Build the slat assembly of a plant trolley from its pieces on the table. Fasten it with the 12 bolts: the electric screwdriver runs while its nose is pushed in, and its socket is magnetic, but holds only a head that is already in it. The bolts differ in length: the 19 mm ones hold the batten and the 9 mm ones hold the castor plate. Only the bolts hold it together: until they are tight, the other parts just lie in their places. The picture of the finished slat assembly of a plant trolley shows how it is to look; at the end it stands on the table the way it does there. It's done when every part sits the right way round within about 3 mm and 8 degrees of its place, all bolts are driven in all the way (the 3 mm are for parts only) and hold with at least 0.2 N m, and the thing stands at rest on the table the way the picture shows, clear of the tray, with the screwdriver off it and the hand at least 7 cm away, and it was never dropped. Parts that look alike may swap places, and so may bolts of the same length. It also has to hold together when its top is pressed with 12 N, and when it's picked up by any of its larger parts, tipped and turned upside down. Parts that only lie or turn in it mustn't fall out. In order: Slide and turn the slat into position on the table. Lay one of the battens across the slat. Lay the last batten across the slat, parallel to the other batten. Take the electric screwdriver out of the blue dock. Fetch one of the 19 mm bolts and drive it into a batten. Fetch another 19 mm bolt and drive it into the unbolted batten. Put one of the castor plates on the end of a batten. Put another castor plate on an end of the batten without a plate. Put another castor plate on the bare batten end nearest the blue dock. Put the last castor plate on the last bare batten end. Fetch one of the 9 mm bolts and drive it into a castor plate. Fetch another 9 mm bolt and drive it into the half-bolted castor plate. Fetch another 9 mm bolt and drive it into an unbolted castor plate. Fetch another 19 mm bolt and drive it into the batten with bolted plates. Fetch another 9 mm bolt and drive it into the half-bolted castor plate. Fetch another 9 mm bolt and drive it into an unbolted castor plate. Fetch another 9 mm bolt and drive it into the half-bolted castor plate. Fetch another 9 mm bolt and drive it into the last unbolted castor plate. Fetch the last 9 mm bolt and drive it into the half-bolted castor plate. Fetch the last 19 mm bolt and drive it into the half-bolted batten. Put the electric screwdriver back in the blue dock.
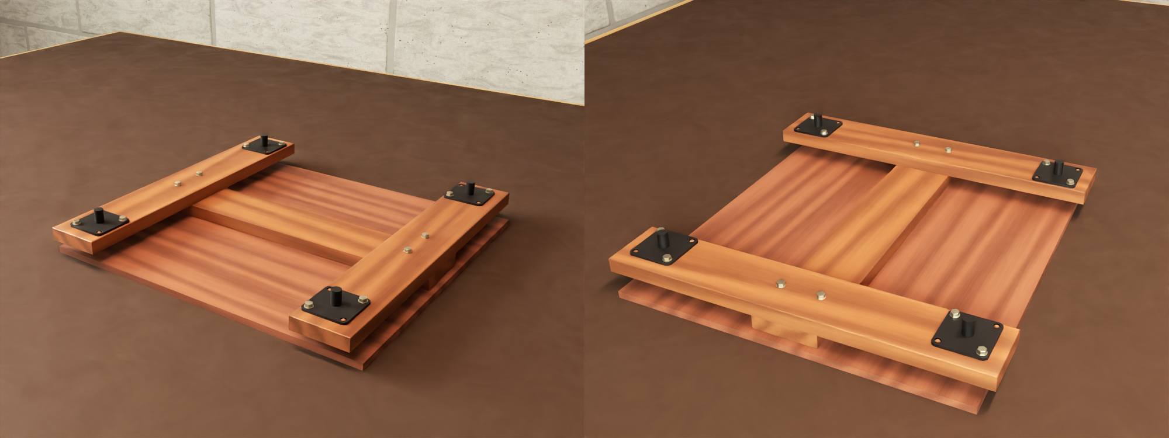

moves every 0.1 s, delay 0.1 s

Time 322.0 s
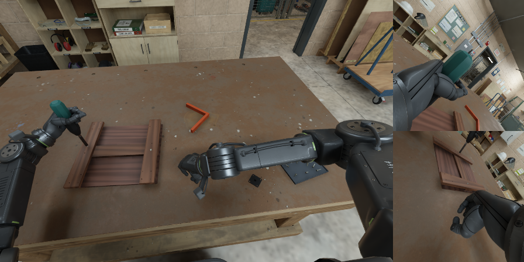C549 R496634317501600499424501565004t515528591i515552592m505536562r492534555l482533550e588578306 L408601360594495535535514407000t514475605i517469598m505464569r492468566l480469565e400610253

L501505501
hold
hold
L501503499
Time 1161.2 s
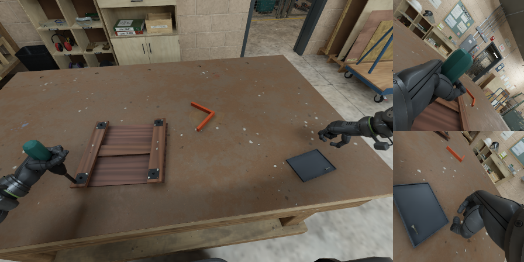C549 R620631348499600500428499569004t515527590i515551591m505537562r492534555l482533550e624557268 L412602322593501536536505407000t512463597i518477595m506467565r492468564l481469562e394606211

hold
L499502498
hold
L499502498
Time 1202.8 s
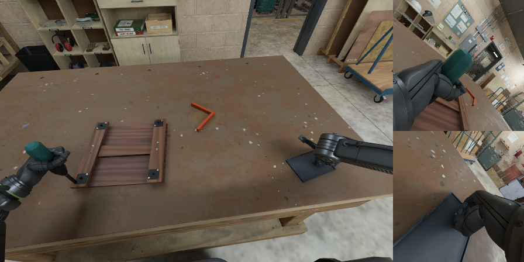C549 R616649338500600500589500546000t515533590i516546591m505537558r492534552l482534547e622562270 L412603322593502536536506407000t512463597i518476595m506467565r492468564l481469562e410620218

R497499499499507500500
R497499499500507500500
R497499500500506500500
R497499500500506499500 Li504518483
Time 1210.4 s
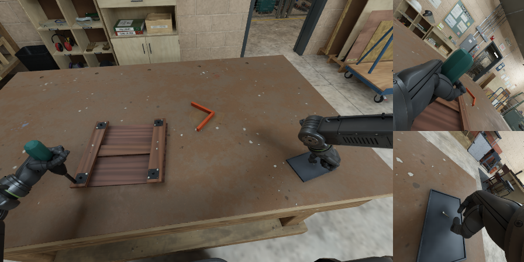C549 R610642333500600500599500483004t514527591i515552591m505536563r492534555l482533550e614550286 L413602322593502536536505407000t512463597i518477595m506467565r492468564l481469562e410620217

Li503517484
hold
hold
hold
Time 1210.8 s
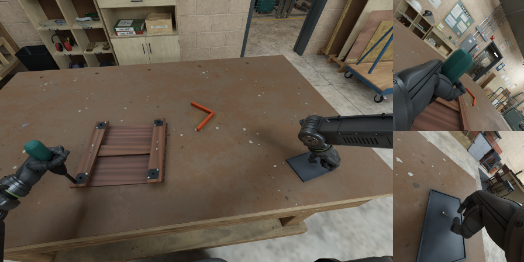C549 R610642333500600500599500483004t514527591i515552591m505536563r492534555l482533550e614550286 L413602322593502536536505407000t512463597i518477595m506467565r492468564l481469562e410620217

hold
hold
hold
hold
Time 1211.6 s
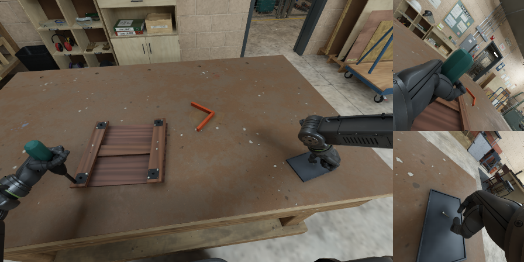C549 R610642333500600500599500483004t514527591i515552591m505536563r492534555l482533550e614550286 L413602322593502536536506407000t512463597i518478594m506467565r492468564l481469562e410620217

hold
hold
hold
hold
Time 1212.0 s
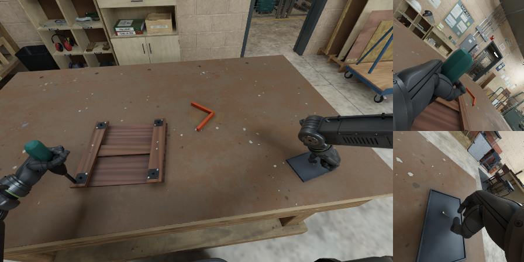C549 R610642333500600500599500483004t514527591i515552591m505536563r492534555l482533550e614550286 L413602322593502536536506407000t512463597i518478594m506467565r492468564l481469562e410620217

hold
Li503516486
hold
hold
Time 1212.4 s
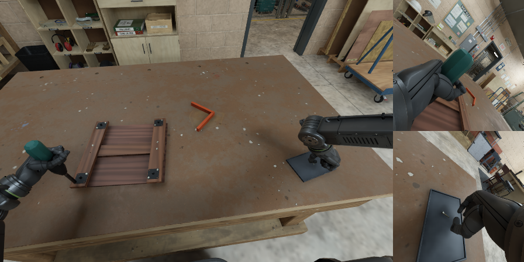C549 R610642333500600500599500483004t514527591i515552591m505536563r492534555l482533550e614550286 L413602322593502536536506407000t512463597i518477594m506467565r492468564l481469562e410620217

Li504518483
hold
hold
R499499500500498501500 Li504517484
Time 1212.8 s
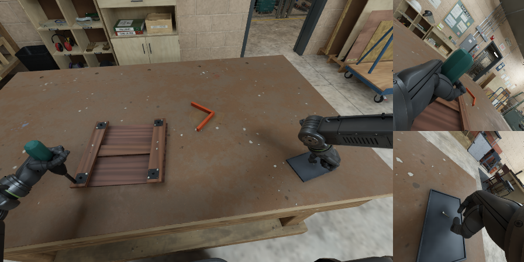C549 R610642333500600500599500483004t514527591i515552591m505536563r492534555l482533550e614550286 L413602322593502536536505407000t512463597i518477595m506467565r492468564l481469562e410620217

R499499501500495502500 Li503517484
R499499501501489503500e509505487
R499500501501484504500
R499500501501480505500e516511475
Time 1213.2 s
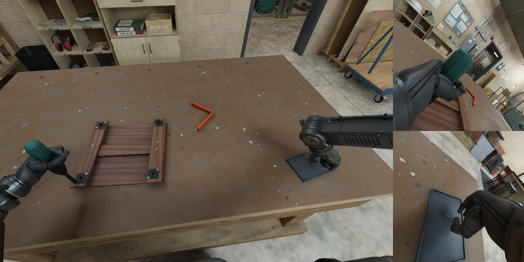C549 R610642333499600500599501487004t514527591i515552591m505536563r492534555l482533550e615550285 L413602322593502536536505407000t512463597i518477595m506467565r492468564l481469562e410620217

R499499502501478506500 Le504501501
R499499502501476506500e516512471 L498503499
R500498502501475505500 Le505499501
R500499502501475503500e513513472
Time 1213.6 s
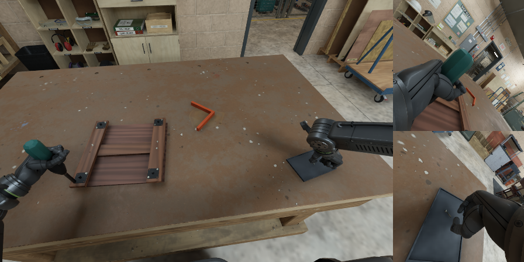C549 R610641334492600499599508510004t514527591i515552591m505536563r492534555l482533550e619552278 L413602322593502536536506407000t512463597i518477594m506467565r492468564l481469562e409620217

R500498502502475500500 Li503516485e505499501
R499499502502475498500e509512478
R499498502502475496500 L499504499e506497501
R499500502502475495500e506511482
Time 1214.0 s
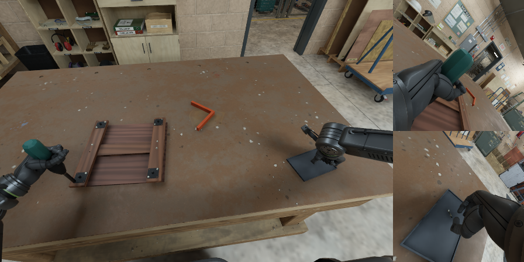C549 R610641335491600498593509537004t514527591i515552591m505536563r492534555l482533550e623554270 L413601322593502536536505407000t512463597i518478594m506467565r492468564l481469562e409620217

R499500503503476494500 Le505497501
R499501502503476495500e506510482
R498499503503475496500 L498504500e505498501
R498499502502475497500e505507480 Li503516486
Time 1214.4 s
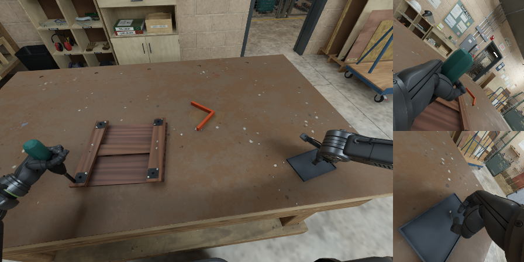C549 R610641336497600499580503560004t514527591i515552591m505536563r492534555l482533550e624555266 L413602322593502536536506407000t512463597i518478594m506467565r492468564l481469562e409620217

R499498502501475498500 Le505498501
R499499502501475499500
R499499502500475500500 Li504518484
R499500503500475500500 Li504518483
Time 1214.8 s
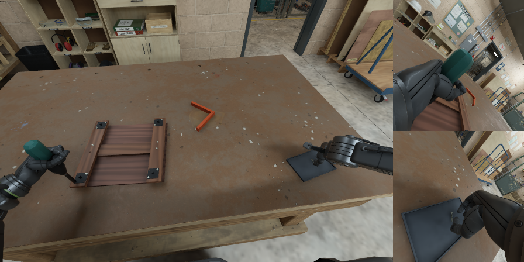C549 R610642336500600500561500580004t514527591i515552591m505536563r492534555l482533550e626557261 L412602322593502536536506407000t512463597i518477595m506467565r492468564l481469562e409620218

R499500503499475501500
R499500503499475502500
R500499503498475504500
R500499503497475505500 Li503517484
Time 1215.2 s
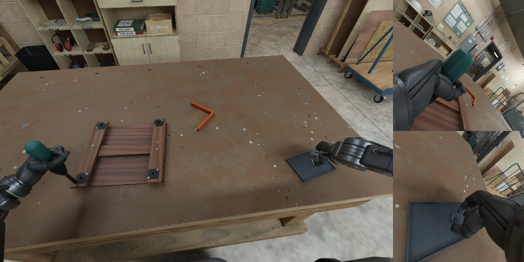C549 R610643337499600499537501593004t514527591i515552591m505536563r492534555l482533550e627558257 L412603322593502536536506407000t512463597i518477595m506467565r492468564l481469562e410620218

R500499503497475505500
R500498504497475504500
R500498504498475504500
R499498504499475503500
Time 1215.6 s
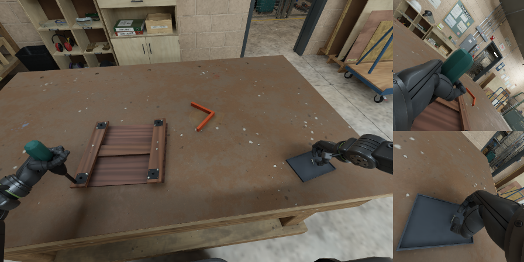C549 R610643338495600494510506599004t514527591i515552591m505536563r492534555l482533550e627558256 L412603322593502536536506407000t512463597i518477595m506467565r492468564l481469562e409620218

R499498504501475501500
R499499504503475500500
R499499503505475498500
R499499503506475498500 Li503516485
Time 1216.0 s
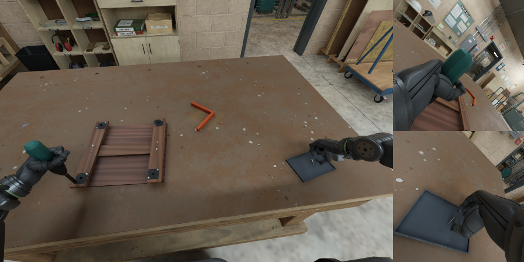C549 R610643339494600492483507598004t514527591i515552591m505536563r492534555l482533550e626557258 L412603322593502536536506407000t512463597i518477594m506467565r492468564l481469562e409620218

R499499502506475497500
R499499502505475498500
R498499502504475498500
R498499503503475499500
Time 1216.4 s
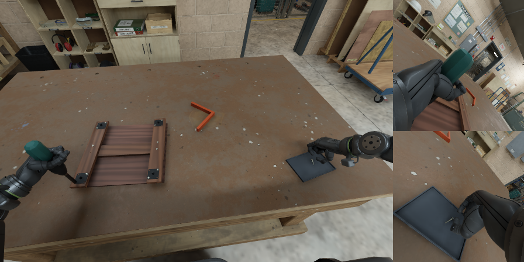C549 R610643340498600497457502590004t514527591i515552591m505536563r492534555l482533550e626557259 L412603322593502536536506407000t512463597i518478594m506467565r492468564l481469562e409620218

R499499503503475499500
R499499503502475500500e496505514
R498499502501474500500 Le503502501
R498499503500474500500e494506518 Li503516486
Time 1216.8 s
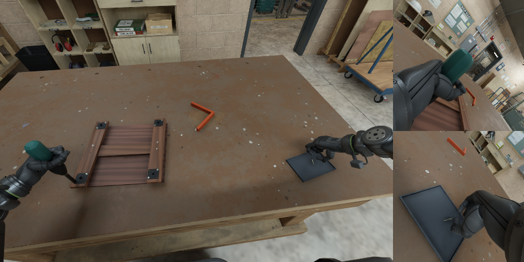C549 R610643341500600500435500576004t514527591i515552591m505536563r492534555l482533550e625557263 L412602322593502536536506407000t512463597i518478594m506467565r492468564l481469562e409620218

R498498503500474500500 L498503499e504500501
R499499503500475500500e492507520
R499499503500475500500 Li504518484e505499501
R499500502500475500500e490509520 Li504518483
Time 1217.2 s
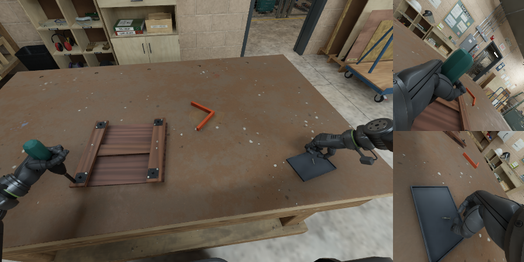C549 R610642341499600500416500555004t514527591i515552591m505536563r492534555l482533550e623558270 L412602322593502536536505407000t512463597i518477595m506467565r492468564l481469562e409620217

R499499503500475500500 L499504499
R499500502500476500500
R500499502500477500500
R499499501500481500500 Li503517484
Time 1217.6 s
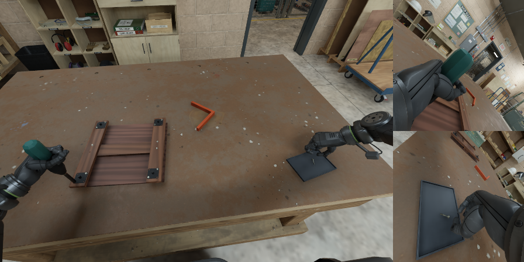C549 R610642342499600500405499530004t514527591i515552591m505536563r492534555l482533550e620560276 L412602322593502536536506407000t512463597i518477595m506467565r492468564l481469562e409620217

R499499501500486499500
R499500500500492499500 Li503517485
hold
R499499500500498500500 Li504517484
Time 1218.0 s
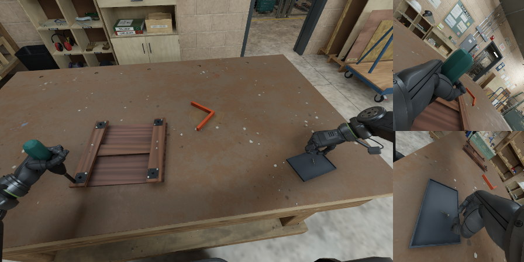C549 R611642343499600500401499513004t514527591i515552591m505536563r492534555l482533550e617562281 L413602322593502536536506407000t512463597i518477595m506467565r492468564l481469562e409620217

Li504519482
L498503500
Li504517484
hold
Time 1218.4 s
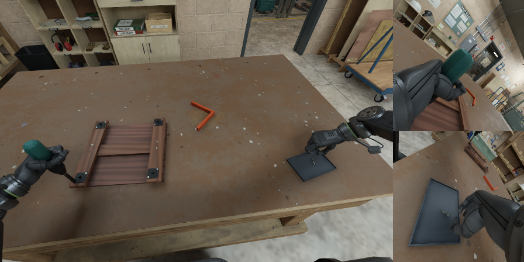C549 R611642343499600500401499511004t514527591i515552591m505536563r492534555l482533550e617562282 L412601322593502536536506407000t512463597i518477595m506467565r492468564l481469562e409620217

hold
Li503517484
Li503517485
hold
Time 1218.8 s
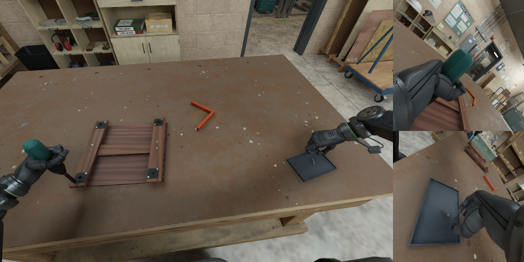C549 R611642343499600500401499511004t514527591i515552591m505536563r492534555l482533550e617562282 L412601322593502536536505407000t512463597i518477595m506467565r492468564l481469562e409620217

Li504517484
L499504499i504519482
hold
Li504518483
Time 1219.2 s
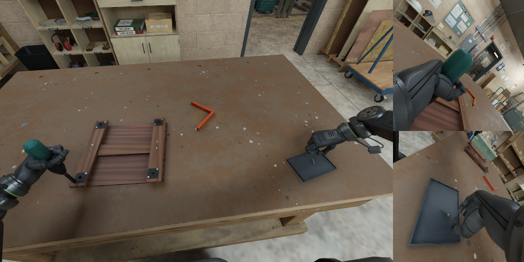C549 R611642343499600500401499511004t514527591i515552591m505536563r492534555l482533550e617562282 L412601322593502536536505407000t512463597i518477595m506467565r492468564l481469562e409620217

hold
hold
hold
hold
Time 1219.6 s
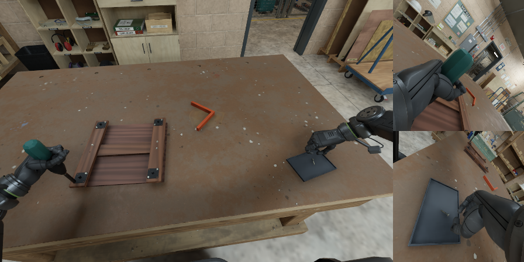C549 R611642343499600500401499511004t514527591i515552591m505536563r492534555l482533550e617562282 L413602322593502536536505407000t512463597i518477595m506467565r492468564l481469562e409620217

Li503517484
hold
hold
hold
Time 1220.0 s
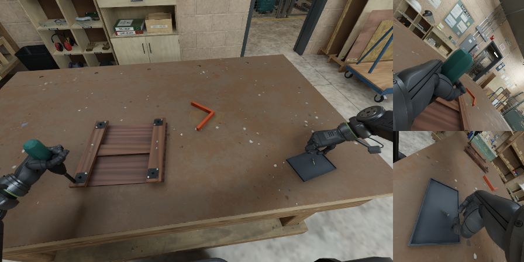C549 R611642343499600500401499511004t514527591i515552591m505536563r492534555l482533550e617562282 L413602322593502536536505407000t512463597i518477595m506467565r492468564l481469562e409620217

hold
hold
hold
hold
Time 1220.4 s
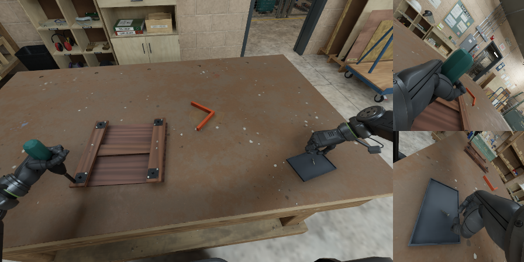C549 R611642343499600500401499511004t514527591i515552591m505536563r492534555l482533550e617562282 L413602322593502536536505407000t512463597i518477594m506467565r492468564l481469562e409620217

hold
hold
hold
hold
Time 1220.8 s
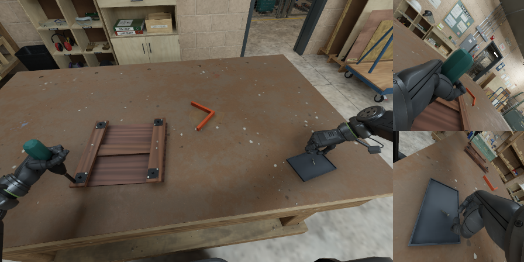C549 R611642343499600500401499511004t514527591i515552591m505536563r492534555l482533550e617562282 L413602322593502536536506407000t512463597i518478594m506467565r492468564l481469562e409620217

Li503516485
hold
hold
hold
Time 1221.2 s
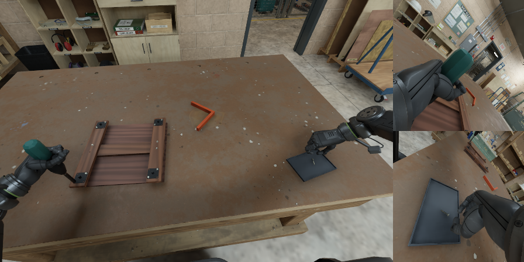C549 R611642343499600500401499511004t514527591i515552591m505536563r492534555l482533550e617562282 L413602322593502536536506407000t512463597i518478594m506467565r492468564l481469562e409620217

hold
hold
hold
hold
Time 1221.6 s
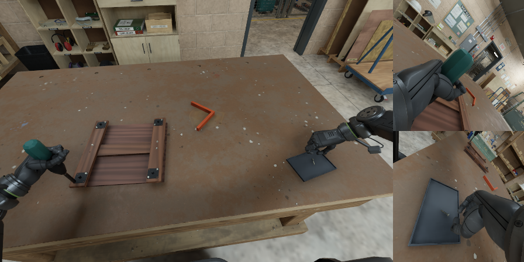C549 R611642343499600500401499511004t514527591i515552591m505536563r492534555l482533550e617562282 L413602322593502536536506407000t512463597i518478594m506467565r492468564l481469562e409620217

hold
hold
Li503516486
R498502495500499499500
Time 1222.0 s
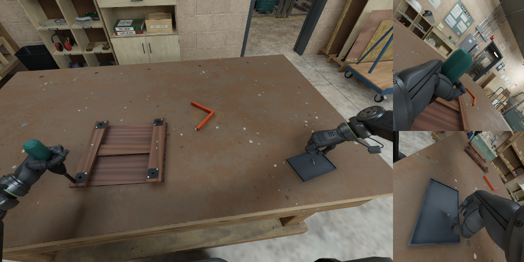C549 R611642343499600500401499511004t514527591i515552591m505536563r492534555l482533550e617562282 L413602322593502536536506407000t512463597i518478594m506467565r492468564l481469562e409620217

R498506489500498499500
R498509486500497500500 Li504518483
R498511486
R498511491500498500500
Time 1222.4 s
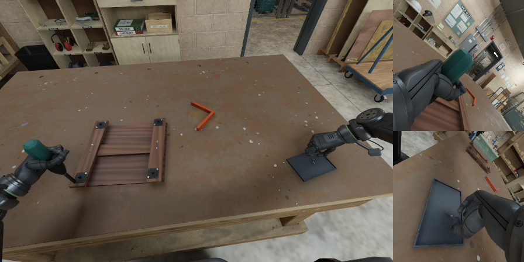C549 R611643340500600500400500509004t514527591i515552591m505536563r492534555l482533550e618562280 L413602322593502536536505407000t512463597i518477595m506467565r492468564l481469562e409620217

R498511495
R498508498 Li503517484
hold
R499502499
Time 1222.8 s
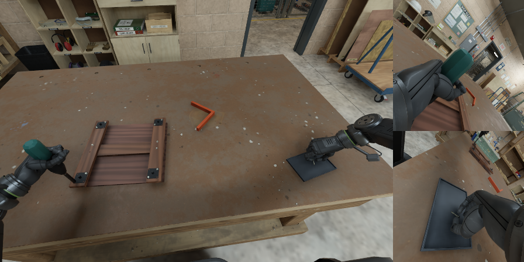C549 R610647338500600500400500508004t514527591i515552591m505536563r492534555l482533550e617563280 L413602322593502536536506407000t512463597i518477595m506467565r492468564l481469562e409620218

hold
hold
hold
hold
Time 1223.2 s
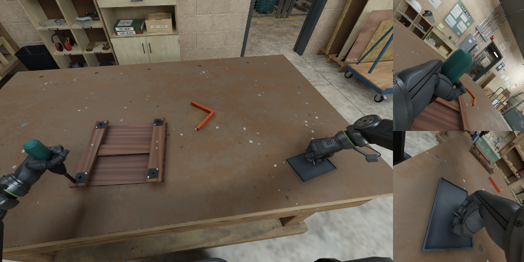C549 R610647338500600500400500508004t514527591i515552591m505536563r492534555l482533550e617564280 L413602322593502536536506407000t512463597i518477594m506467565r492468564l481469562e409620218

hold
hold
Rt501500500i500500501 Li503516485
hold
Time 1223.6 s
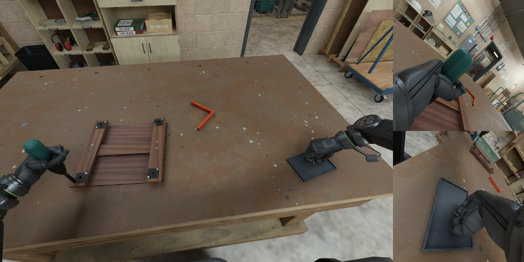C549 R610647338500600500400500508004t514527591i515552591m505536563r492534555l482533550e617564280 L413602322593502536536506407000t512463597i518478594m506467565r492468564l481469562e409620218

hold
hold
Ri500499500
Rt500503498i501497498m500500499r500500499
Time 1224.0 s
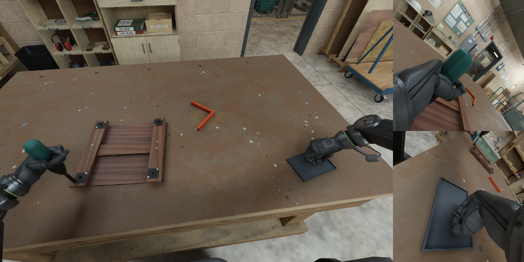C549 R610647338500600500400500508004t515527591i515551592m505536563r492534555l482533550e617564280 L413602322593502536536506407000t512463597i518478594m506467565r492468564l481469562e409620218

Rt500506497i501494497m500500497r500500497l501500498
hold
Ri500497499m500500497 Li503516486
Rt500502500i500498500m500500497r500500498l501500498
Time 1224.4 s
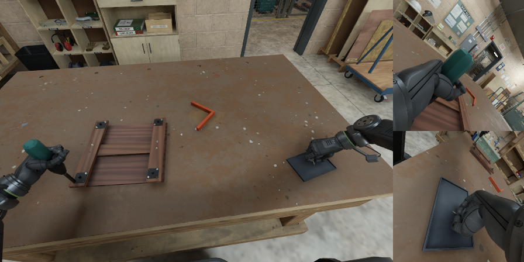C549 R610648338500600500400500508000t515532588i516547589m505536560r492534553l482533548e617564280 L413601322593502536536506407000t512463597i518478594m506467565r492468564l481469562e409620217

Ri500499501r500500498
Rt500502500i500498500m500500497r500500498l500500498 Li504518483
R499500500t500503500i500497500r500500498l500500498
Rm500500497r500500498
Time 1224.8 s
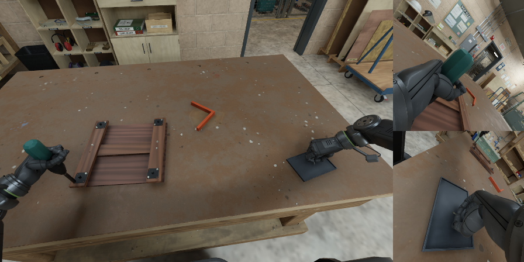C549 R610648338500600500400500508000t515533588i516545590m505537557r492534551l483533546e617564280 L413602322593502536536506407000t512463597i518477595m506467565r492468564l481469562e409620217

R499501499t500502500i500498500l500501498 Li504517484
Rt500501500i500499500m500501499r499501499l500501499 Li503517484
R499500499t500503499i500497499
Rt500502499i500498499l500501500 Li503517485
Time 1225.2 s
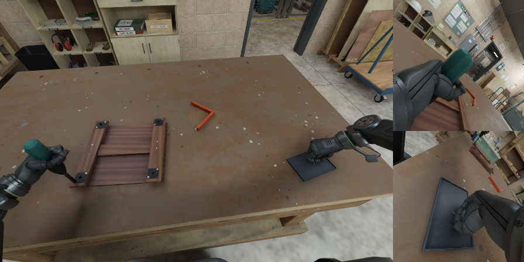C549 R610648338500600500400500508000t515534589i516545590m505537554r492534549l482534544e617564280 L413602322593502536536506407000t512463597i518477595m506467565r492468564l481469562e409620218

R499500500r500501500
Li504517484
Rt501504499i501496498 Li504518482
Rm500500499r500501499l500500499
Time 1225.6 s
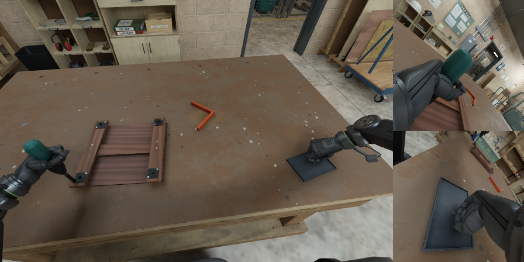C549 R610648338500600500400500508000t515534589i516545590m505537555r492535549l482534544e617564280 L413602322593502536536506407000t512463597i518476595m506467565r492468564l481469562e409620218

Li503517485
Rr500501498 Li503515487
Rm500500499l500501499 Li503516486
Li504518483
